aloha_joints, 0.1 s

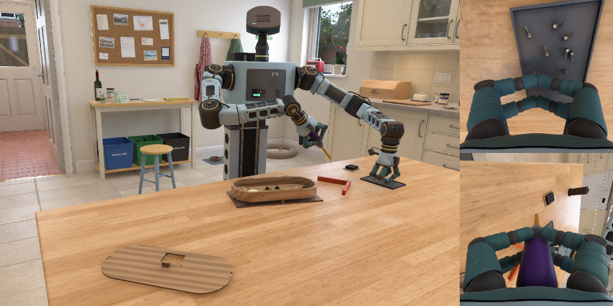R joints 59 22 -73 104 83 -59 -19, 376 127 915, -13 70 -71, 5 71 70, 6, tips 19 -11 108, 19 11 108, -19 13 108, -19 -13 108. L joints 52 43 -58 66 65 -84 -63, 542 341 767, -3 -1 -100, -17 99 0, 0, tips 19 5 108, 19 -4 108, -19 -5 108, -19 5 108. Torso joints 673. Base. Camera 1621 -702 1228, -91 32 -25, 33 94 2
[0.915, 0.751, -1.021, 1.153, 1.132, -1.462, -1.106, 0.00, 0.019, 0.005, 0.108, 0.019, -0.004, 0.108, -0.019, -0.005, 0.108, -0.019, 0.005, 0.108, 1.030, 0.384, -1.281, 1.816, 1.452, -1.036, -0.328, 0.05, 0.019, -0.011, 0.108, 0.019, 0.011, 0.108, -0.019, 0.013, 0.108, -0.019, -0.013, 0.108, 0.673, 0.000, 0.000, 0.000]

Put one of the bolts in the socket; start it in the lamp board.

[0.927, 0.761, -1.013, 1.173, 1.139, -1.488, -1.100, 0.00, 0.019, -0.001, 0.103, 0.019, 0.006, 0.100, -0.019, 0.006, 0.099, -0.019, -0.006, 0.099, 1.031, 0.384, -1.280, 1.817, 1.452, -1.037, -0.326, 0.00, 0.019, -0.001, 0.101, 0.019, -0.003, 0.095, -0.019, -0.004, 0.094, -0.019, 0.003, 0.095, 0.673, 0.000, 0.000, 0.000]
